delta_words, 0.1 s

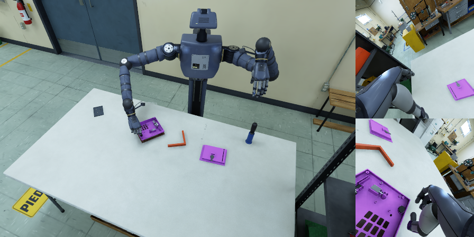R -286 1203 1043, -2 100 -2, 47 -1 -88, 14, tips 17 27 107, 17 68 108, 7 43 74, -10 40 66, -21 39 59. L 403 725 937, 0 100 0, 10 0 100, 96, tips 15 12 123, 21 -106 124, 4 -106 125, -13 -107 122, -28 -104 102. Base. Camera 2042, 0 71 70, 100 0 0

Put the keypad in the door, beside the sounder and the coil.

R up 19 away 1 open 1t500500500i500500500m500500500r500500500l500500499 L right 0 B500500500
